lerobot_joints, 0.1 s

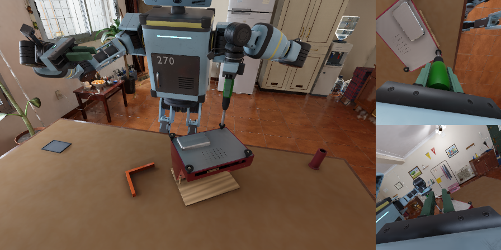R joints 70 33 -32 75 -43 69 -42, 549 -141 521, 2 99 10, 94 2 -34, 18. L joints 96 64 -70 126 -81 104 -36, 346 285 365, 1 0 -100, -99 17 -1, 38. Torso joints 510. Base. Camera 1050 252 649, -82 -15 -55, -20 98 3
{"right_j1.pos": 69.7, "right_j2.pos": 32.8, "right_j3.pos": -31.9, "right_j4.pos": 75.4, "right_j5.pos": -43.3, "right_j6.pos": 69.4, "right_j7.pos": -42.1, "right_grip.pos": 17, "left_j1.pos": 96.1, "left_j2.pos": 63.6, "left_j3.pos": -70.4, "left_j4.pos": 126.0, "left_j5.pos": -81.5, "left_j6.pos": 104.0, "left_j7.pos": -36.5, "left_grip.pos": 34, "t1.pos": 510.0, "forward.pos": 0.0, "left.pos": 0.0, "turn_left.pos": 0.0}

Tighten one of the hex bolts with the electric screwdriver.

{"right_j1.pos": 69.7, "right_j2.pos": 33.0, "right_j3.pos": -31.8, "right_j4.pos": 75.7, "right_j5.pos": -43.3, "right_j6.pos": 69.3, "right_j7.pos": -41.9, "right_grip.pos": 17, "left_j1.pos": 99.9, "left_j2.pos": 62.7, "left_j3.pos": -70.5, "left_j4.pos": 124.9, "left_j5.pos": -78.4, "left_j6.pos": 105.7, "left_j7.pos": -35.8, "left_grip.pos": 0, "t1.pos": 509.6, "forward.pos": 0.0, "left.pos": 0.0, "turn_left.pos": 0.0}
